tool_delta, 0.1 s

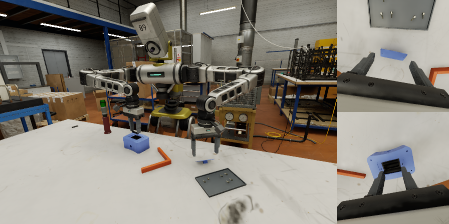R -185 307 755, 0 100 0, -78 0 63, 42. L 139 350 586, 0 100 1, -99 0 -15, 88. Base. Camera 406, -1 28 96, 100 5 0

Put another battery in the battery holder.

R500498504501500499490 L499501501500500500500
